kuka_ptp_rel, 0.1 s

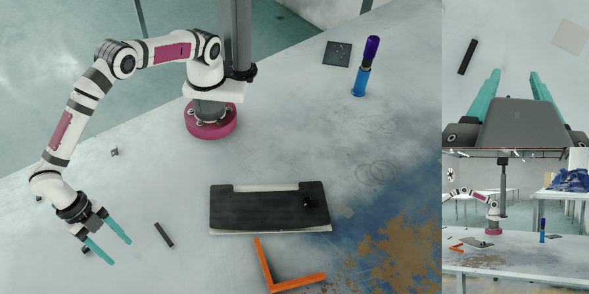R joints 23 59 66 10 73 -127, 509 -99 65, 13 43 -89, 92 -38 -5, 47. Camera 812 264 857, -63 -18 -76, -21 98 -6

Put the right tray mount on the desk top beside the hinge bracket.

PTP_REL {A1 2.71, A2 1.02, A3 -1.76, A4 0.30, A5 1.30, A6 -1.87}
GRIP(53.4)
